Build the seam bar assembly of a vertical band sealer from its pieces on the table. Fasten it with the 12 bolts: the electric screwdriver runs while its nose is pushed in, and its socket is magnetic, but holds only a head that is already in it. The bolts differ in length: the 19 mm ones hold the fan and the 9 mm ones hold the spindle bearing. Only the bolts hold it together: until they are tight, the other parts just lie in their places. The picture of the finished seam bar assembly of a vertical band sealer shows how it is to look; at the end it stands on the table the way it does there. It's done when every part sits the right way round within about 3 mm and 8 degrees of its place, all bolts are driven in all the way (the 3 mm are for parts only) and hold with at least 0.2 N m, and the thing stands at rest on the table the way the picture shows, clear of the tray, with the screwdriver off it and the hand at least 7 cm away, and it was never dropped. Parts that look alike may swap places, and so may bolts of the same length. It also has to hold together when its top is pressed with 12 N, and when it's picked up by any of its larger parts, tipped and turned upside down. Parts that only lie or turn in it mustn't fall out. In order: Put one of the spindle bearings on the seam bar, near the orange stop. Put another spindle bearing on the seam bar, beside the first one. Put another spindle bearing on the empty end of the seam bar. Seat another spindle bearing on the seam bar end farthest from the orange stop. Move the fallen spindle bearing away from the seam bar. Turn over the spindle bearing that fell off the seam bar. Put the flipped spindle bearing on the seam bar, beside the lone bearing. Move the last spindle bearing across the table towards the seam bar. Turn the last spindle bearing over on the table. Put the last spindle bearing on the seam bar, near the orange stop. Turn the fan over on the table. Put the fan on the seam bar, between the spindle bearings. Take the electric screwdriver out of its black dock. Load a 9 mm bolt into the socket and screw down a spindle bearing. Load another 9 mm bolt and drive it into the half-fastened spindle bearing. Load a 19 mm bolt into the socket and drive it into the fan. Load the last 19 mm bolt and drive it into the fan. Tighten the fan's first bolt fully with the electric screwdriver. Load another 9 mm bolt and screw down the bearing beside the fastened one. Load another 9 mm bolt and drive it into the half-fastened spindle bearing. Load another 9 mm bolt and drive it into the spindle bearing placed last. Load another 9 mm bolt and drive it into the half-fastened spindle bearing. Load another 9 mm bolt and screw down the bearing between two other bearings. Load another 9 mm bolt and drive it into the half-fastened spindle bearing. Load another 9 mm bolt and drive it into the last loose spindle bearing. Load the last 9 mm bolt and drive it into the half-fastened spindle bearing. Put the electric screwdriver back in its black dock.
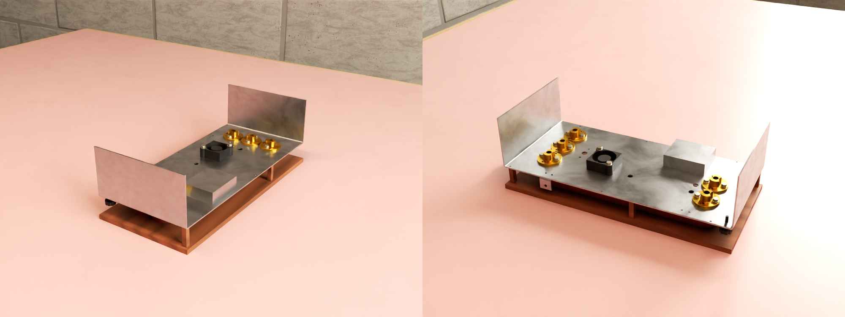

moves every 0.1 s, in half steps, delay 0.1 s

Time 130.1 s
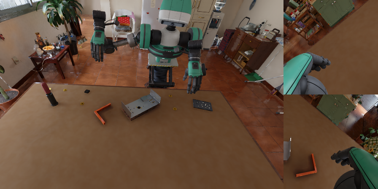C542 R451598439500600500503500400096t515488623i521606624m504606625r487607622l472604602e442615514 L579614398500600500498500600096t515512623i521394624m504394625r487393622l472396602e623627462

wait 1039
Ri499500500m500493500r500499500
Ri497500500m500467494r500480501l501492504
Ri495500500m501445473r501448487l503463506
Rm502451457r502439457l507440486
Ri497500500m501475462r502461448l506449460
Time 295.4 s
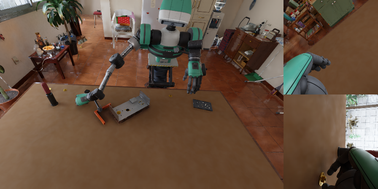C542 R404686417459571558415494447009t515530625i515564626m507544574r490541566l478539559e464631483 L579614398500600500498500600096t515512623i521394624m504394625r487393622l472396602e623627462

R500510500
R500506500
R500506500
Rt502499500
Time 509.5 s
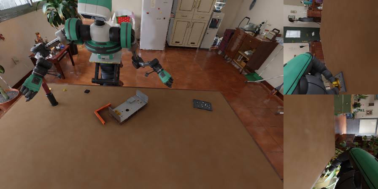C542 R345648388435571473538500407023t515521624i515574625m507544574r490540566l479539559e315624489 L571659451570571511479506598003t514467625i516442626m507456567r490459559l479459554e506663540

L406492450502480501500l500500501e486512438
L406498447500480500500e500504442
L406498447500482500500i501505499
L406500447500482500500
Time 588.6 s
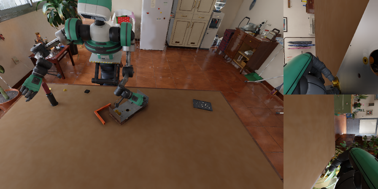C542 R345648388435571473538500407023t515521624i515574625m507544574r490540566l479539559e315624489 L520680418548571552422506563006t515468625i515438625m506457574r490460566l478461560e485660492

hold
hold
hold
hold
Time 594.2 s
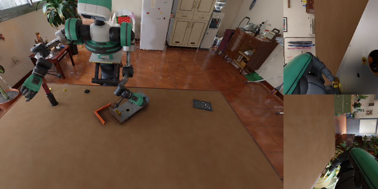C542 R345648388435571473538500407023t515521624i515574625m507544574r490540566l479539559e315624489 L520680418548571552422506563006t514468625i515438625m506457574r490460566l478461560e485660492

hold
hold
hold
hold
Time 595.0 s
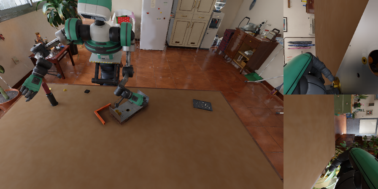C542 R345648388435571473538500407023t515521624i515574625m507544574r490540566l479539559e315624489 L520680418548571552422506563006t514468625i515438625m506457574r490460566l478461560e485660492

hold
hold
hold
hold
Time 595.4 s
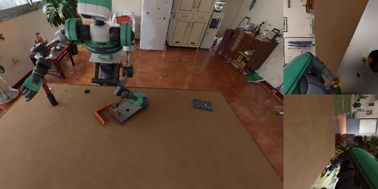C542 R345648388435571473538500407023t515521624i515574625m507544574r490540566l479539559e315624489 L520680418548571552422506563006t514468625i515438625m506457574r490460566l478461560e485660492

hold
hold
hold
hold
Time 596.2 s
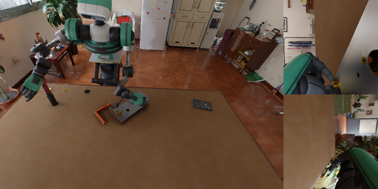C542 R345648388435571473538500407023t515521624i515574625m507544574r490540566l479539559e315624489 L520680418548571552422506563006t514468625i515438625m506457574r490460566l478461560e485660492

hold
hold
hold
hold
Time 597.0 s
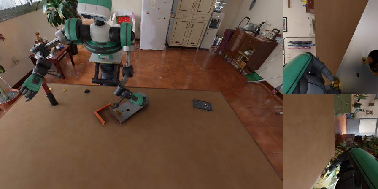C542 R345648388435571473538500407023t515521624i515574625m507544574r490540566l479539559e315624489 L520680418548571552422506563006t514468625i515438625m506457574r490460566l478461560e485660492

hold
hold
hold
hold
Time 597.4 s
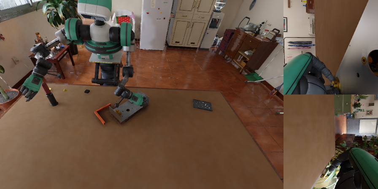C542 R345648388435571473538500407023t515521624i515574625m507544574r490540566l479539559e315624489 L520680418548571552422506563006t514468625i515438625m506457574r490460566l478461560e485660492

hold
hold
hold
hold
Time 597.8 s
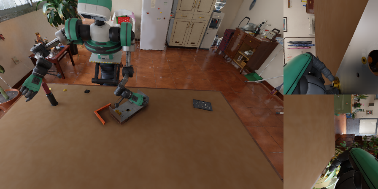C542 R345648388435571473538500407023t515521624i515574625m507544574r490540566l479539559e315624489 L520680418548571552422506563006t515468625i515438625m506457574r490460566l478461560e485660492

hold
hold
hold
hold
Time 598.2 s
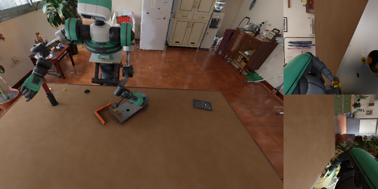C542 R345648388435571473538500407023t515521624i515574625m507544574r490540566l479539559e315624489 L520680418548571552422506563006t514468625i515438625m506457574r490460566l478461560e485660492

hold
hold
hold
hold
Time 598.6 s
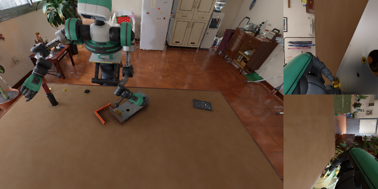C542 R345648388435571473538500407023t515521624i515574625m507544574r490540566l479539559e315624489 L520680418548571552422506563006t514468625i515438625m506457574r490460566l478461560e485660492

hold
hold
hold
hold
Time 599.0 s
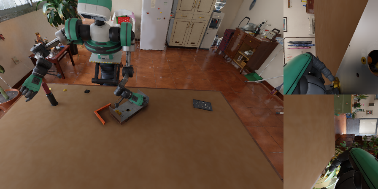C542 R345648388435571473538500407023t515521624i515574625m507544574r490540566l479539559e315624489 L520680418548571552422506563006t515468625i515438625m506457574r490460566l478461560e485660492

hold
hold
hold
hold
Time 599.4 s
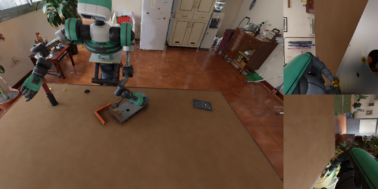C542 R345648388435571473538500407023t515521624i515574625m507544574r490540566l479539559e315624489 L520680418548571552422506563006t514468625i515438625m506457574r490460566l478461560e485660492

hold
hold
hold
hold
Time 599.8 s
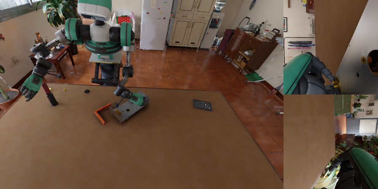C542 R345648388435571473538500407023t515521624i515574625m507544574r490540566l479539559e315624489 L520680418548571552422506563006t514468625i515438625m506457574r490460566l478461560e485660492

hold
hold
hold
hold
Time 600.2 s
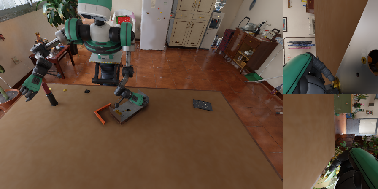C542 R345648388435571473538500407023t515521624i515574625m507544574r490540566l479539559e315624489 L520680418548571552422506563006t514468625i515438625m506457574r490460566l478461560e485660492

hold
hold
hold
hold
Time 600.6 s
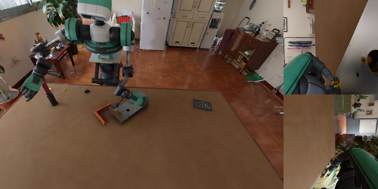C542 R345648388435571473538500407023t515521624i515574625m507544574r490540566l479539559e315624489 L520680418548571552422506563006t515468625i515438625m506457574r490460566l478461560e485660492

hold
hold
hold
hold
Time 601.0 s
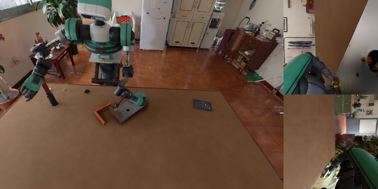C542 R345648388435571473538500407023t515521624i515574625m507544574r490540566l479539559e315624489 L520680418548571552422506563006t514468625i515438625m506457574r490460566l478461560e485660492

hold
hold
hold
hold
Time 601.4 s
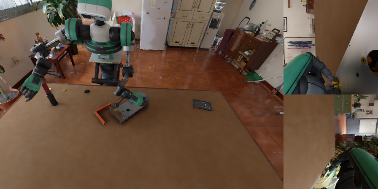C542 R345648388435571473538500407023t515521624i515574625m507544574r490540566l478539559e315624489 L520680418548571552422506563006t515468625i515438625m506457574r490460566l478461560e485660492

hold
hold
hold
hold
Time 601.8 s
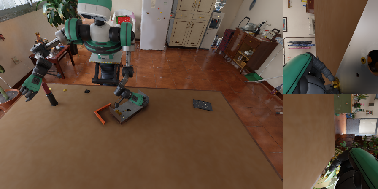C542 R345648388435571473538500407023t515521624i515574625m507544574r490540566l479539559e315624489 L520680418548571552422506563006t515468625i515438625m506457574r490460566l478461560e485660492

hold
hold
hold
hold
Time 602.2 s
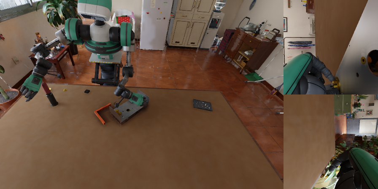C542 R345648388435571473538500407023t515521624i515574625m507544574r490540566l479539559e315624489 L520680418548571552422506563006t515468625i515438625m506457574r490460566l478461560e485660492

hold
hold
hold
hold
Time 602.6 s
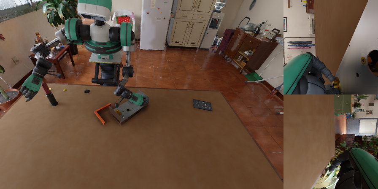C542 R345648388435571473538500407023t515521624i515574625m507544574r490540566l479539559e315624489 L520680418548571552422506563006t515468625i515438625m506457574r490460566l478461560e485660492

hold
hold
hold
hold
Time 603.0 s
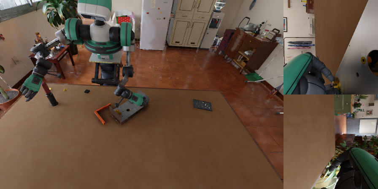C542 R345648388435571473538500407023t515521624i515574625m507544574r490540566l479539559e315624489 L520680418548571552422506563006t514468625i515438625m506457574r490460566l478461560e485660492

hold
hold
hold
hold
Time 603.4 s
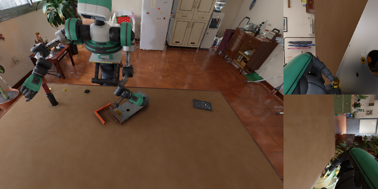C542 R345648388435571473538500407023t515521624i515574625m507544574r490540566l479539559e315624489 L520680418548571552422506563006t514468625i515438625m506457574r490460566l478461560e485660492

hold
hold
hold
hold
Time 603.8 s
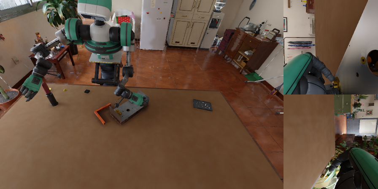C542 R345648388435571473538500407023t515521624i515574625m507544574r490540566l479539559e315624489 L520680418548571552422506563006t515468625i515438625m506457574r490460566l478461560e485660492

hold
hold
hold
hold
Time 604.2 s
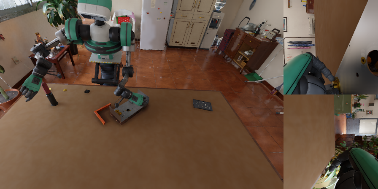C542 R345648388435571473538500407023t515521624i515574625m507544574r490540566l479539559e315624489 L520680418548571552422506563006t514468625i515438625m506457574r490460566l478461560e485660492

hold
hold
hold
hold
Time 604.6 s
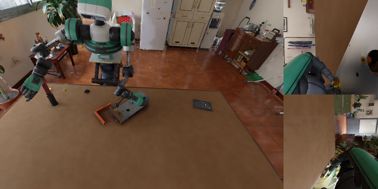C542 R345648388435571473538500407023t515521624i515574625m507544574r490540566l479539559e315624489 L520680418548571552422506563005t515468625i515438625m506457574r490460566l478461560e485660492

hold
hold
hold
hold
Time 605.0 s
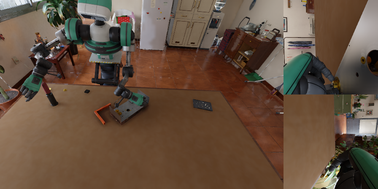C542 R345648388435571473538500407023t515521624i515574625m507544574r490540566l479539559e315624489 L520680418548571552422506563006t514468625i515438625m506457574r490460566l478461560e485660492

hold
hold
hold
hold
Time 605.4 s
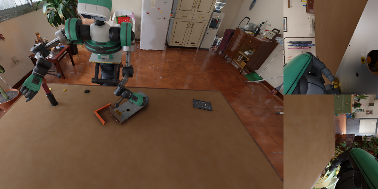C542 R345648388435571473538500407023t515521624i515574625m507544574r490540566l479539559e315624489 L520680418548571552422506563006t514468625i515438625m506457574r490460566l478461560e485660492

hold
hold
hold
hold
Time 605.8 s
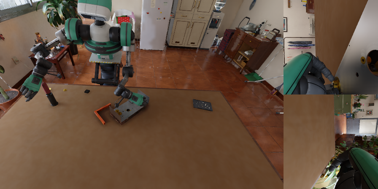C542 R345648388435571473538500407023t515521624i515574625m507544574r490540566l478539559e315624489 L520680418548571552422506563005t514468625i515438625m506457574r490460566l478461560e485660492

hold
hold
hold
L502496501
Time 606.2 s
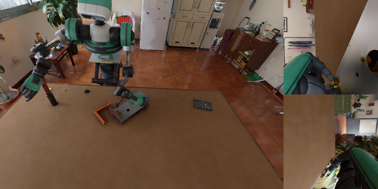C542 R345648388435571473538500407023t515521624i515574625m507544574r490540566l479539559e315624489 L520680418548571552422506563005t514468625i515438625m506457574r490460566l478461560e485660492

L502492501
L500488500
L498484499t501503500i500498500
L498480499t500503500
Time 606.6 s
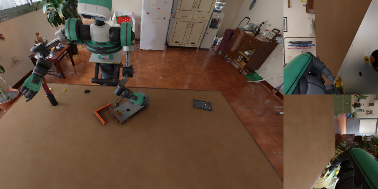C542 R345648388435571473538500407023t515521624i515574625m507544574r490540566l479539559e315624489 L520679418548571552423506563006t515468625i515438625m506457574r490460566l479461560e485660492

L497476501
L499474502
L502476501
L502486501
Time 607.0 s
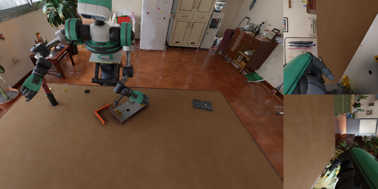C542 R345648388435571473538500407023t515521624i515574625m507544574r490540566l479539559e315624489 L520674418548571552423506563010t515471625i515436625m506457574r490460566l479461560e485660491

L502494501
hold
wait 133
L500492500e508500498
L500478500500502500500
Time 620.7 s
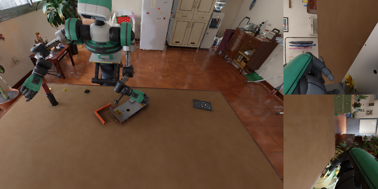C542 R345648388435571473538500407023t515521624i515574625m507544574r490540566l479539559e315624489 L520673418548571552423506563010t515471625i515436625m506457574r490460566l479461560e486659491

L498474499500510500500
L496482502500524500500
L495494504502534501500
L497500505500538500500
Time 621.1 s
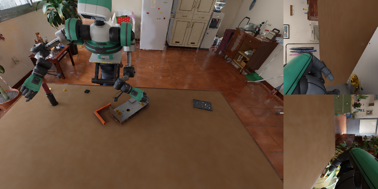C542 R345648388435571473538500407023t515521624i515574625m507544574r490540566l479539559e315624489 L520669418553571546430506571010t515471625i515436625m506457574r490460566l479461560e487660492

L498500503500538500500
L498500503500538500500e534514547
L495500504500538500500
L497500505500540500500e540508548
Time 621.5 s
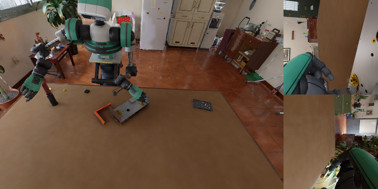C542 R345648388435571473538500407023t515521624i515574625m507544574r490540566l479539559e315624489 L519669418563571531451506587010t515471625i515436625m506457574r490460566l479461560e492664501

L497500505500540500500
L498498503500538500500
L498500503500538500500
L498500503500538500500
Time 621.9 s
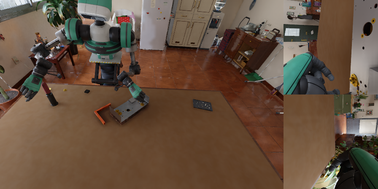C542 R345648388435571473538500407023t515521624i515574625m507544574r490540566l479539559e315624489 L519669418569571515473506596010t515471625i515436625m506457574r490460566l479461560e499665511

L498500506500538500500
L498500506499538502500
L501500506501538503500
L499502504502538501500
